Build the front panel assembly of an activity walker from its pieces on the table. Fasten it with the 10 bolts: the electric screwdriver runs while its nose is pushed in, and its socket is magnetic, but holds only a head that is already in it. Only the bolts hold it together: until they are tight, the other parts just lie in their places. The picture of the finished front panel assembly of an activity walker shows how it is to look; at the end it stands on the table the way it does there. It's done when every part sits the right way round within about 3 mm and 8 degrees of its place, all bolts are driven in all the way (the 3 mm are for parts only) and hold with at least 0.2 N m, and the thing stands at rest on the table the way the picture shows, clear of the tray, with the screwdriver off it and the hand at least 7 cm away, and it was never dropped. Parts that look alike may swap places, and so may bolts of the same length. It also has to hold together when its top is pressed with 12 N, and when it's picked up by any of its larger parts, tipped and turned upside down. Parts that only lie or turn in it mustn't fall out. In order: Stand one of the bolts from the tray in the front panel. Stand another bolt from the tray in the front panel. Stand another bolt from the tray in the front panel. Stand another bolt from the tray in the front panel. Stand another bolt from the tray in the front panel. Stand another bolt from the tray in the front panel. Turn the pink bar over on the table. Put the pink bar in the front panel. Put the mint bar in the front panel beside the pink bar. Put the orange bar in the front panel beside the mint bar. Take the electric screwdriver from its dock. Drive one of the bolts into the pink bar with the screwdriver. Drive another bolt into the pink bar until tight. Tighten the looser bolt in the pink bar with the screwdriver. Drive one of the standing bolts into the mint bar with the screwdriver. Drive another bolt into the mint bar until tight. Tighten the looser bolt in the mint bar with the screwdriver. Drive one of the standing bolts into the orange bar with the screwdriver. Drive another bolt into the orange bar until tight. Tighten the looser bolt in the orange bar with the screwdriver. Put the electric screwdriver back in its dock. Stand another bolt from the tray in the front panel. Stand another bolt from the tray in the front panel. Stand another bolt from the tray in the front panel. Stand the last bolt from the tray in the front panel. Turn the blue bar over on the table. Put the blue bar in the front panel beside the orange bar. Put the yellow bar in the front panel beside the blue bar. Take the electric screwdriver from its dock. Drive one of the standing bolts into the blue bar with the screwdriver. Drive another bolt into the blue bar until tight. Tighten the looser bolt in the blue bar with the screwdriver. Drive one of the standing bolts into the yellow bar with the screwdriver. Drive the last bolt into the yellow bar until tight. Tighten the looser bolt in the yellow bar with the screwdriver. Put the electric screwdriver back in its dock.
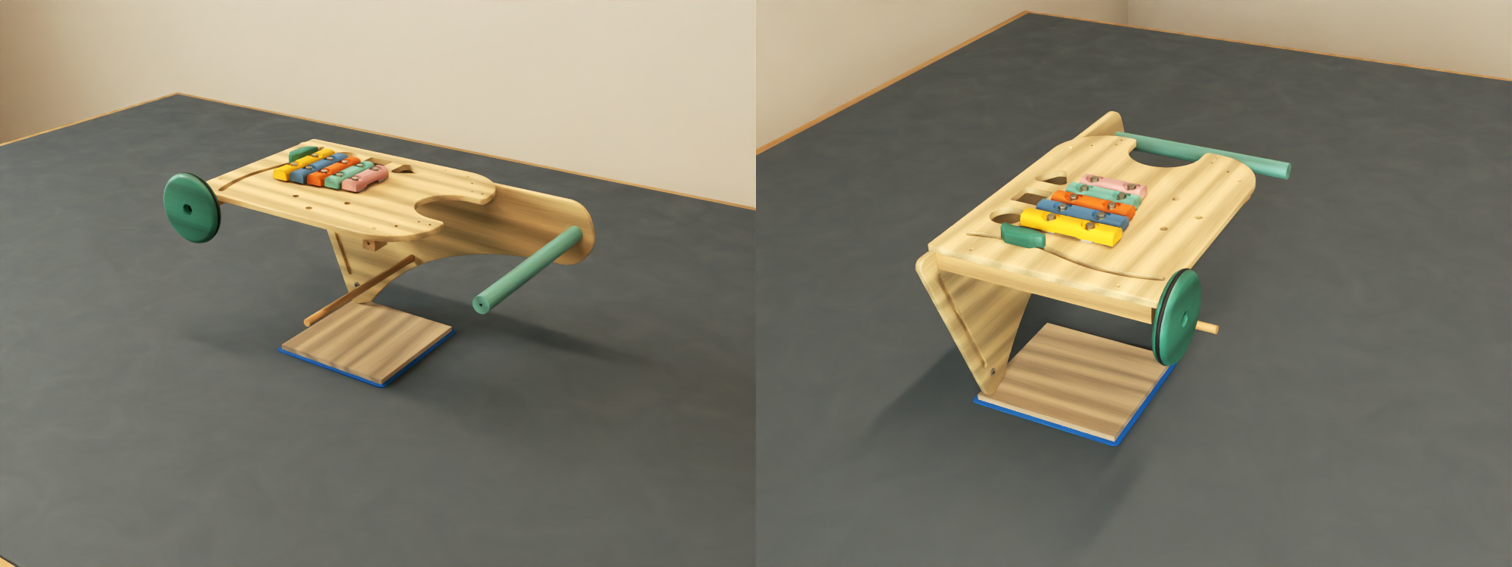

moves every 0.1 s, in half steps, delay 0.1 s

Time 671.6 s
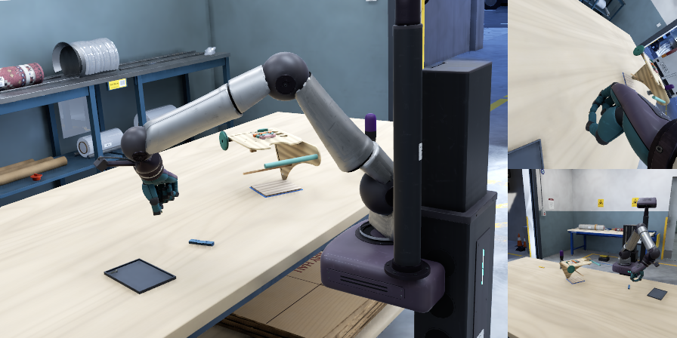C516 R442631621511599499503501600000t517539606i519552608m507545562r490543556l478541551e520548581

R549442607500490488500
R549442607501490487500
R552444607502492489500
R552446605502492489500
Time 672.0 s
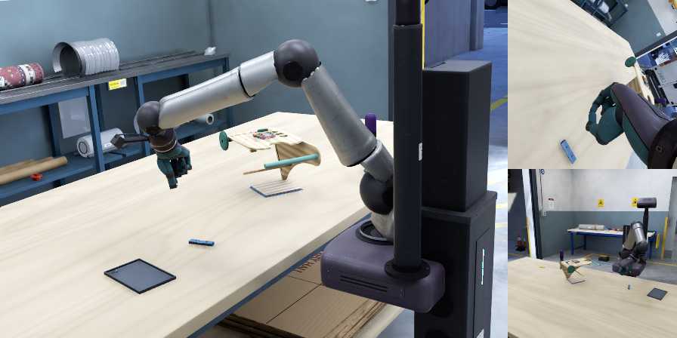C516 R451620642518598500496501600000t517539606i519552608m507545562r490543556l478541551e527542590

R552446605502490489500
R549446604502490489500
R549446607502490489500
R548448610502490489500
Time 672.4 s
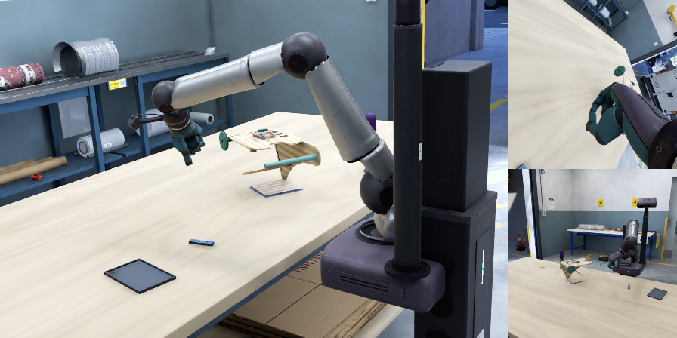C516 R459612658524597502491500600000t517539606i519552608m507545562r490543556l478541551e530539594

R549452611502490489500
R549458614502490489500t503515490
R550466613502490489500
R552474612502490489500
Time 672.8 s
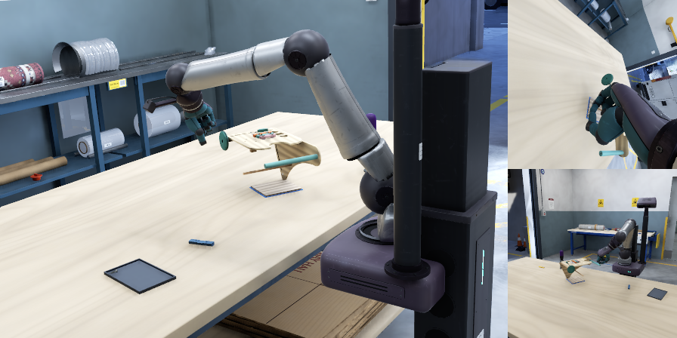C516 R468604679531595505485500599000t518539606i519551608m507545562r490543556l478541551e532539601

R552484612502490489500
R550492613502490489500
R549496614502490489500
R547498615503490491500
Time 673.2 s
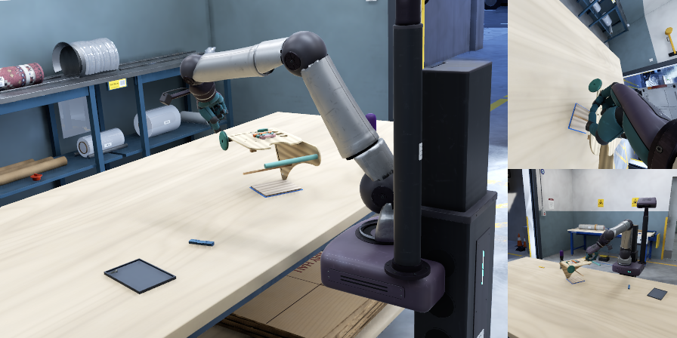C516 R475602697537593507479501598000t518539606i519551608m507545562r490543556l478541551e532540607

R550496616503490491500
R553494616505490489500
R554496615505490489500
R554502611503490491500
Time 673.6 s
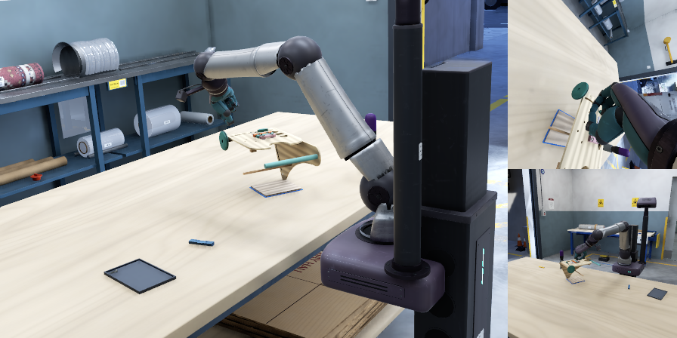C516 R484601717542590511474501596000t518539606i519551608m507545562r490543556l478541551e530543616

R548514598503490491500
R537526578504490492500
R524536551
R512540526503496498500
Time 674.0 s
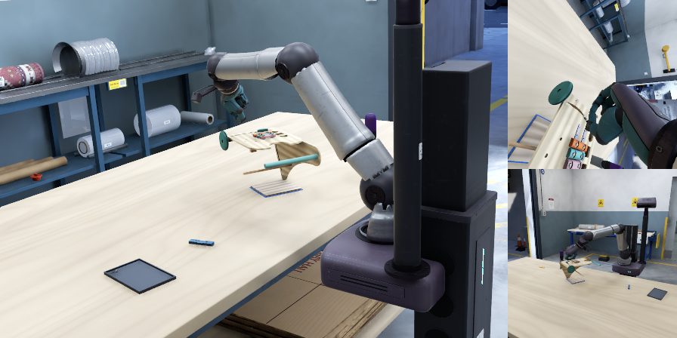C516 R492605734546587515468501595000t518539606i519551608m507545562r490543556l478541551e529548627

R506532508
R503522501502498499500
hold
hold
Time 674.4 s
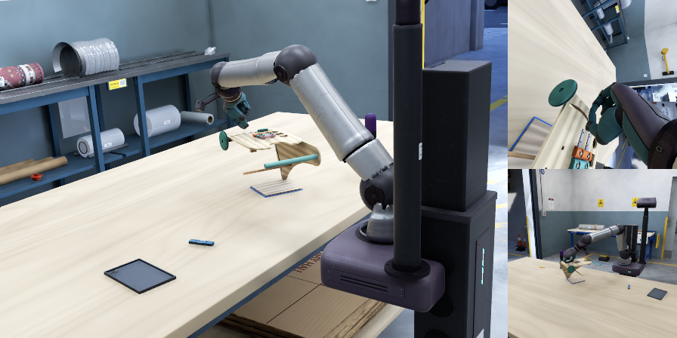C516 R492609735547587516467500594000t518539606i519551608m507545562r490543556l478541551e528549628

R502500499500500500500
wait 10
R502502499
R502506499t503515491
R502510499
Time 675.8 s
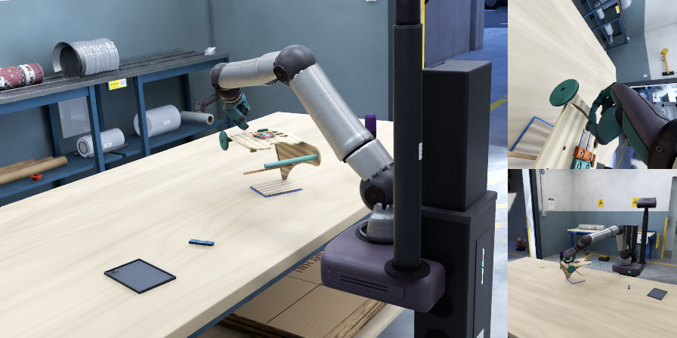C516 R492610735547587516467500594000t518539606i519551608m507545562r490543556l478541551e528549628

R503512498
R503510498
R503508498
hold
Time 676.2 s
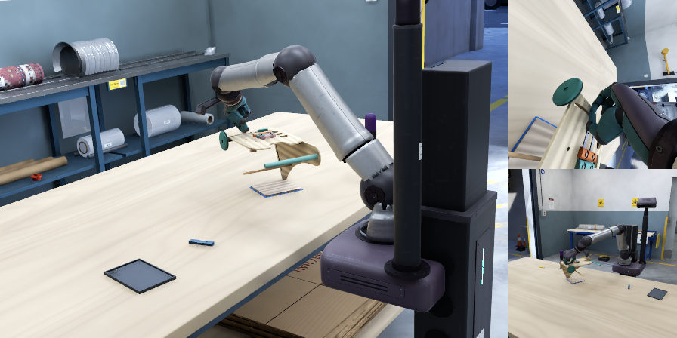C516 R493612735547587516467500594000t518539606i519551608m507545562r490543556l478541551e528549628

hold
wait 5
Rt502508496i502492495
Rt499500500i500499500
Rt500498500i500502500
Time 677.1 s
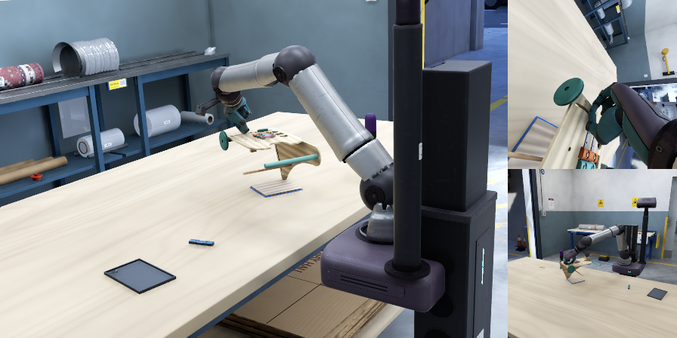C516 R493612735547587516467500594000t518539606i519551608m507545562r490543556l478541551e528549628

Rt500497500i500503500
hold
Rt500499500i499504500m500499504r500498504l500499501
Rt500501500m500498507r500499503l500498505
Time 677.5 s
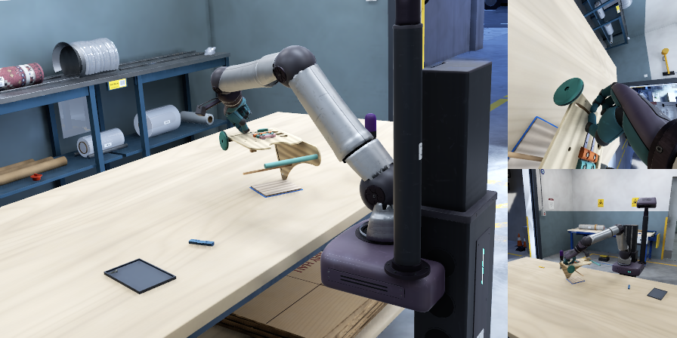C516 R493612735547587516467500594000t518537606i519554608m507545562r490543556l478541551e528549628

Rm500498508r500498507l500499504
Rt500498500i500503500m500500505r500500504l501499506
Rt500497500m499501504r500500504
Ri500502500m499500502r500500502l501499504
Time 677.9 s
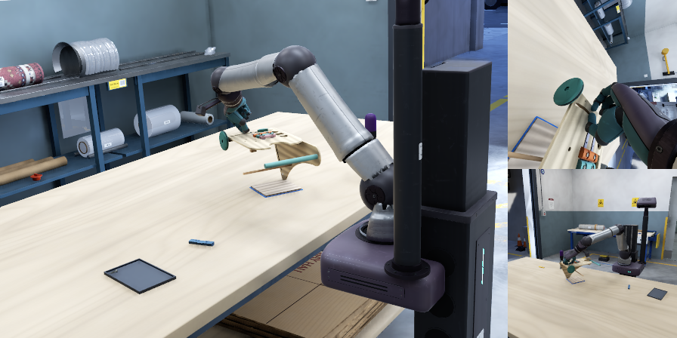C516 R493612735547587516467500594000t518536606i518558608m507543571r490541562l479539556e528549628

Rm500500502r500500502l500500502
R502496499m500500502
R503490501r500499501
R506484501496500508500r500499501
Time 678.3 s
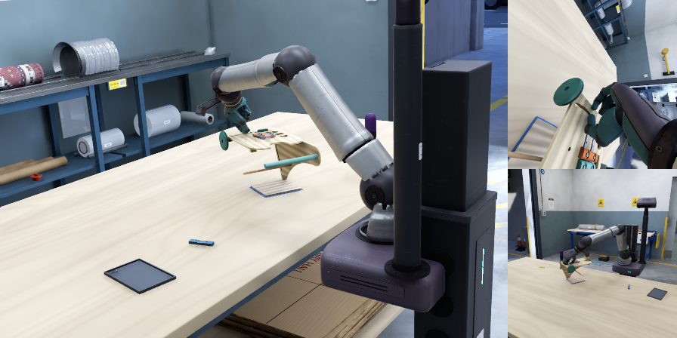C516 R493612735547587516467500594002t518534606i518559608m506543573r490541565l479539559e528549628

R511482502492500520500
R518482502488500532500r500500501
R521482503485500539500r500500501
R519482504484500542500
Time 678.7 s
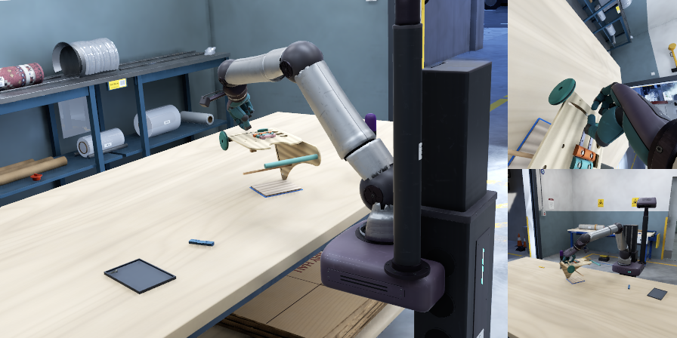C516 R494610735536592512467501594002t518534606i518560608m506543574r490540566l479539559e532547629

R519482504484500542500
R519484504486500540500
R518486502488500539500
R516488502490500533500
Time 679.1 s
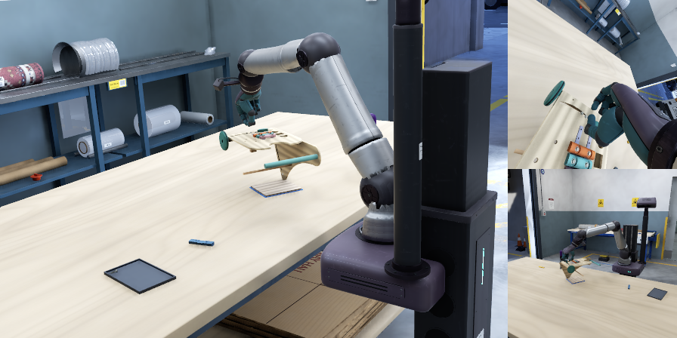C516 R496607736513599503466501594002t518534606i518560608m506543574r490540566l479539559e542543631

R510492501493500522500
hold
R502498499498500504500
hold
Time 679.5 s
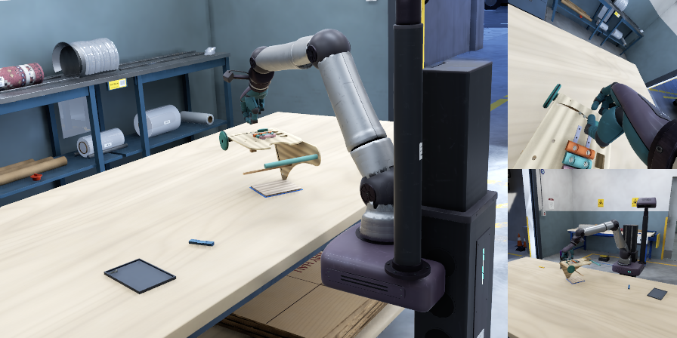C516 R497606736501600499466501594002t518534606i518560608m506543574r490540566l479539559e548542632

hold
R502498499
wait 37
R499496496
R492490477501496502500
R479482454501492502500
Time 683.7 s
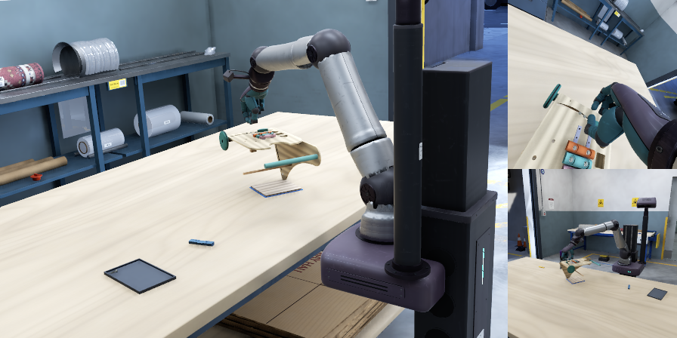C516 R497606736500600499466501594002t518534606i518560608m506543574r490540566l479539559e548542632

R463482422501484502500
R449486402500478500500
R441494385500472500500
R438496380500470500500
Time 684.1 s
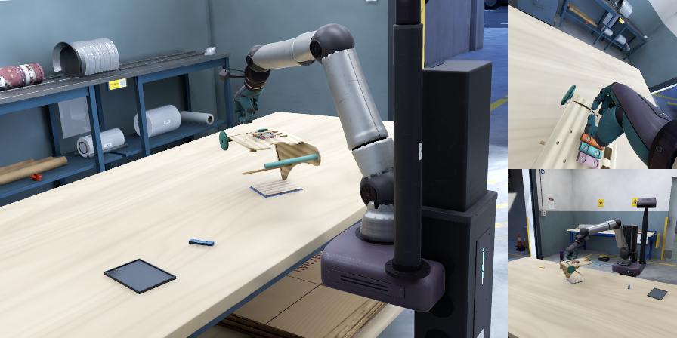C516 R490604723500600499457500590002t518534606i518560608m506543574r490540566l479539559e551537623

R440498379500470500500
R438496380498470501500
R439498382497470499500
R439500382499470498500
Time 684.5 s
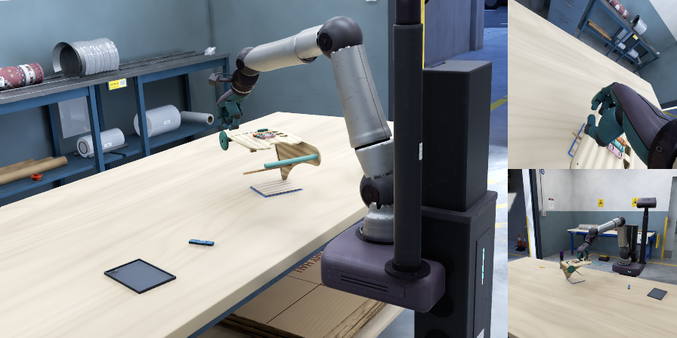C516 R480603705500600500444500583002t518534606i518560608m506543574r490540566l479539559e553534616

R442500383500470500500
R442498380500470500500
R441498381498470501500
R436500382498470501500
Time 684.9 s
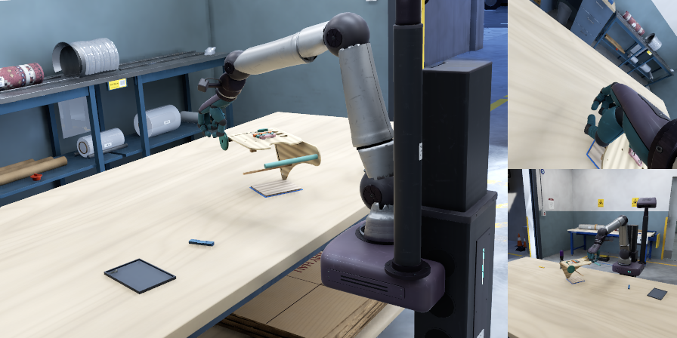C516 R469603684500600500430500571002t518534606i518560608m506543574r490540566l479539559e556532609

R436508384498470501500
R438516385500470500500
R441528385500470500500
R442538387500470500500
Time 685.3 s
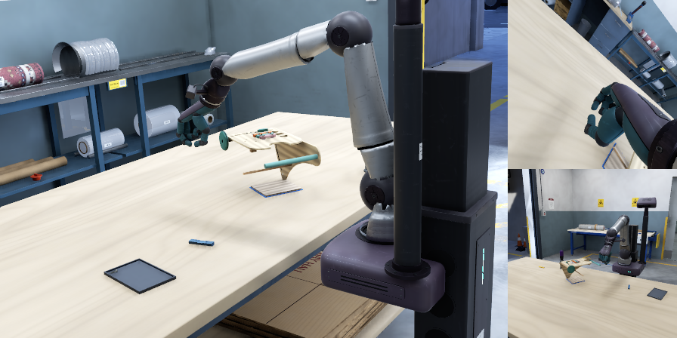C516 R458605664500600499418501557002t518534606i518560608m506543574r490540566l479539559e556531606

R445548390498470501500
R447554394498470501500
R448556393498470501500
R448554393500470500500
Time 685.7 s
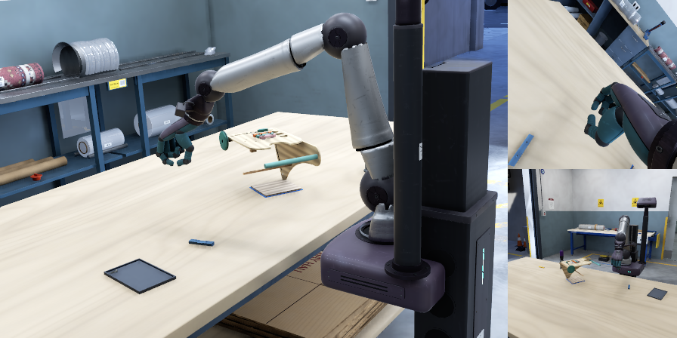C516 R447614643501600499408501540002t518534606i518560608m506543574r490540566l479539559e551532606

R447554394500470500500
R448556395500470500500
R448556395498470501500
R449554394499472503500
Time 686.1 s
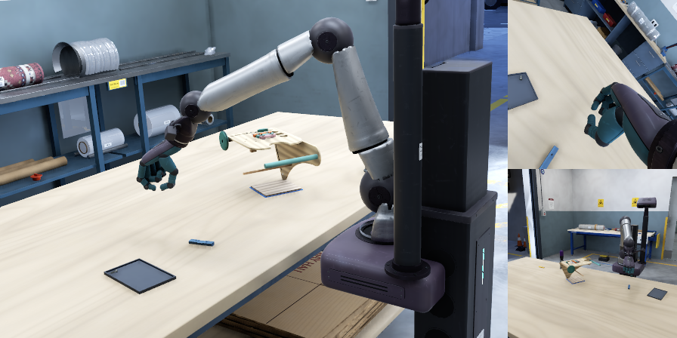C516 R437623624501600499403501523002t518534606i518560608m506543574r490540566l479539559e543535607

R450554392499470503500
R450554392500470500500
R451554396500470500500
R452556402500472500500
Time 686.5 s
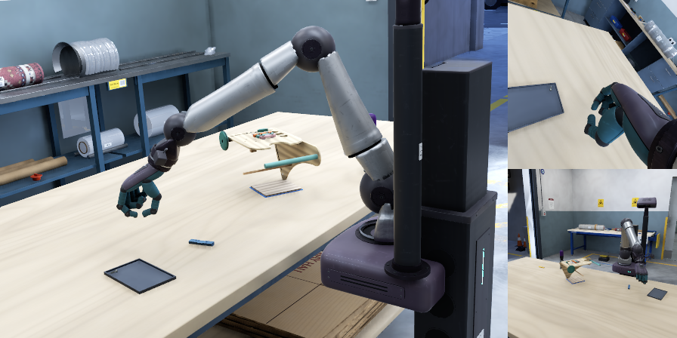C516 R429632608501600500400501507002t518534606i518560608m506543574r490540566l479539559e535538607

R458554415499476503500
R464552428498478501500
R477550451498484501500
R487544473498490501500
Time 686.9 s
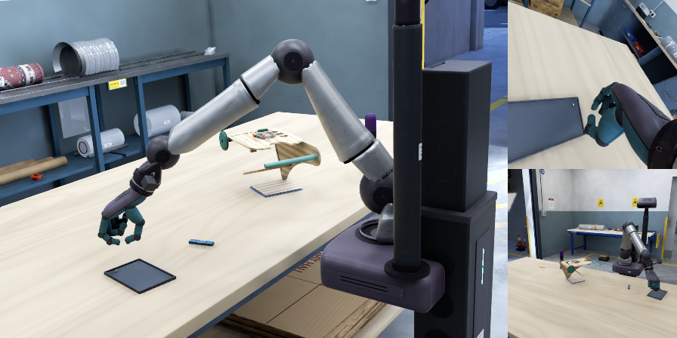C516 R421642593501600500400501492002t518534606i518560608m506543574r490540566l479539559e524544606

R498532489501494502500
R499518496
hold
hold
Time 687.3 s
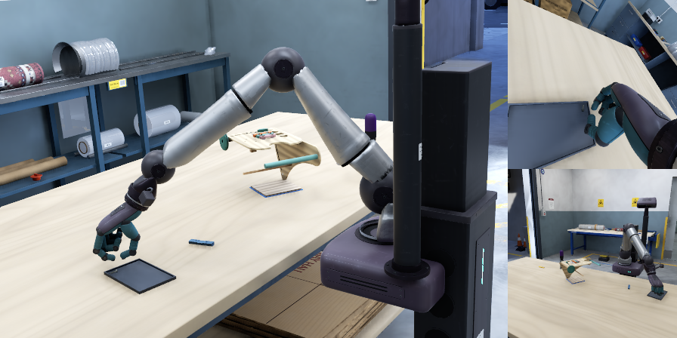C516 R419648589501600500401501486002t518534606i518560608m506543574r490540566l479539559e520548606

hold
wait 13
R501502497
R499506496
R498508494
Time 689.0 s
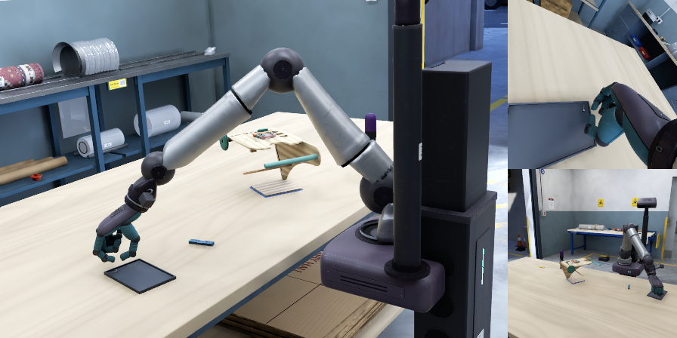C516 R419649589501600500401501486002t518534606i518560608m506543574r490540566l479539559e519548606

R497508492
R497508492498500501500
R497510492
R497510492
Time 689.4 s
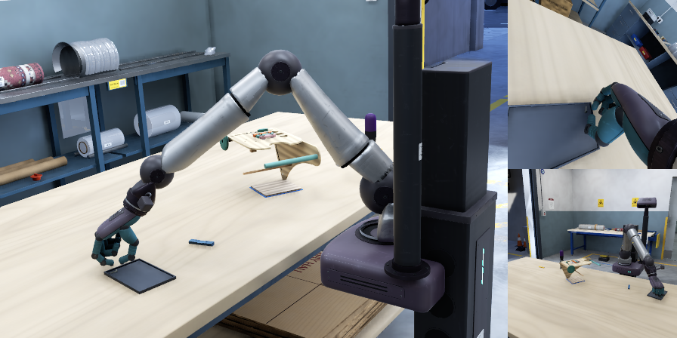C516 R418651587501600500401501486002t518534606i518560608m506543574r490540566l479539559e517549605

R499510491
R500508493
R501506497
R501504502
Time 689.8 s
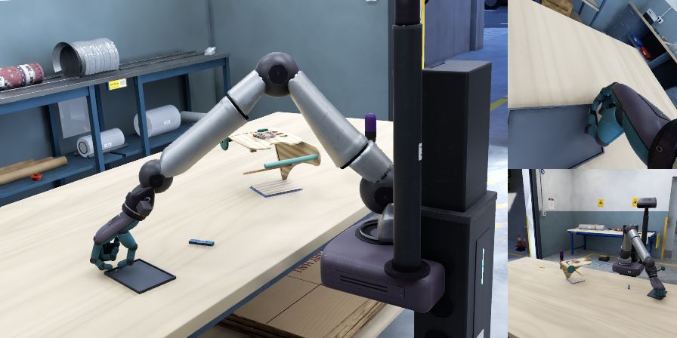C516 R417653586501600499401501486002t518534606i518560608m506543574r490540566l479539559e516550605

R501504502
R501506502
R503506501
R503506501
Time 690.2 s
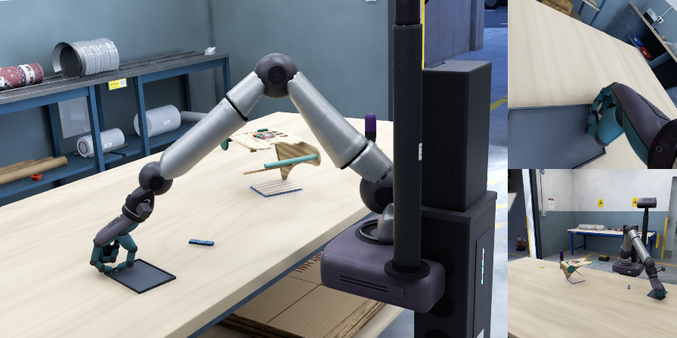C516 R417654586501600499401501486002t518534606i518559608m506543574r490540566l479539559e516551605

R503508501
R503498501i499501501
hold
Ri499502502
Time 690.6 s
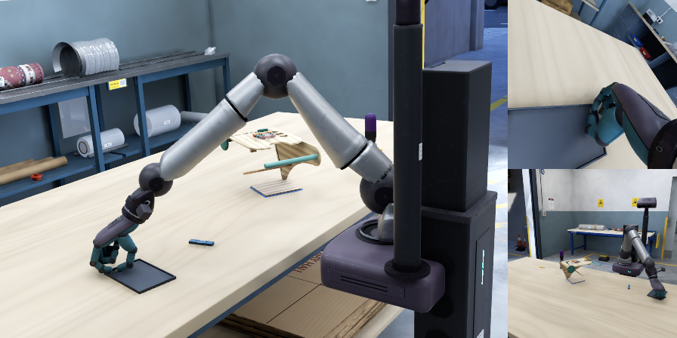C516 R417654586500600499401500486002t518534606i519559607m506543574r490540566l479539559e515551605

hold
hold
hold
hold
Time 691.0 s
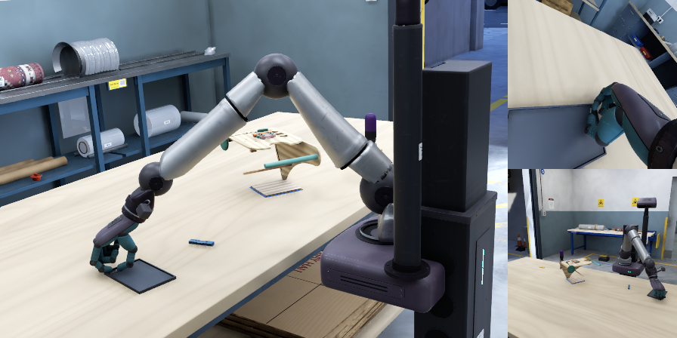C516 R417654586501600499401501486002t518534606i518560608m506543574r490540566l479539559e516551605

hold
R504500499
R510498501
R518498502
R524498503
R527500504
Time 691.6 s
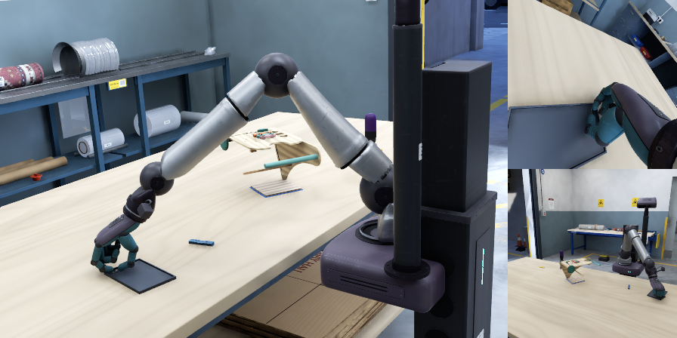C516 R419654586501600499401501486003t518534606i518560608m506543574r490540566l479539559e517549605

R527500504
R528500506
R527498504
R524494503
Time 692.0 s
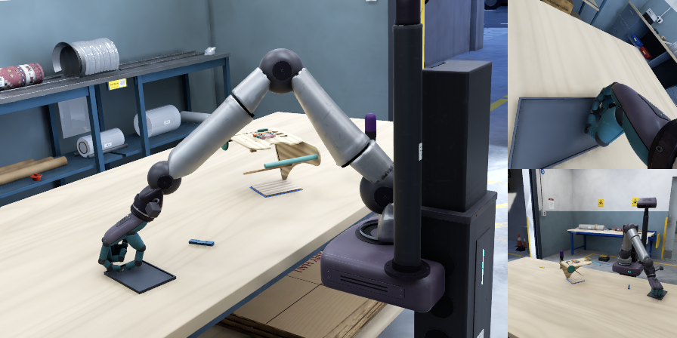C516 R422654587501600499401500487003t518534606i518560608m506543574r490540566l479539559e519548605

R514488500
R506482501
R502478506i500499500
R505480511i500499499
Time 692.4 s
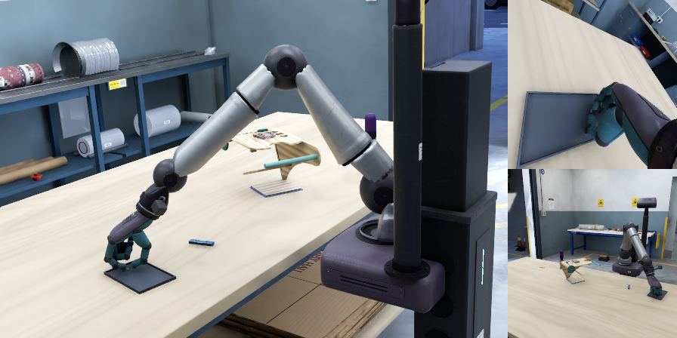C516 R425652587501600499401501486003t518534606i518560609m506543574r490540566l479539559e521546605

R509482513
R512486514
R509490511
R508492509
